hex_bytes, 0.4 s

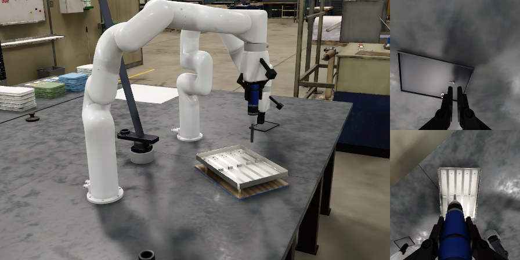R 202 341 1402, 0 100 -1, -88 0 -47, 38. L 327 616 1983, -3 100 3, -47 2 -88, 8. Camera 1432, 0 32 95, 100 1 0

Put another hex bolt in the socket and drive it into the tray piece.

62F78F6737FF803B98FCA8017B18398647E1DD7E61
